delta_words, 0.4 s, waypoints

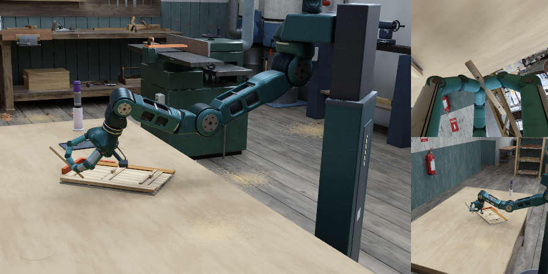R -370 500 1499, -73 63 -27, -30 -65 -70, 6, tips 0 -8 136, 15 9 136, -7 4 136. Base. Camera 593, 1 26 97, 100 -3 0

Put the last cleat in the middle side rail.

R right 22 down 14 away 83 tipaway 21 ccw 22 tipright 14 close 6t500503497i493497496m506496496
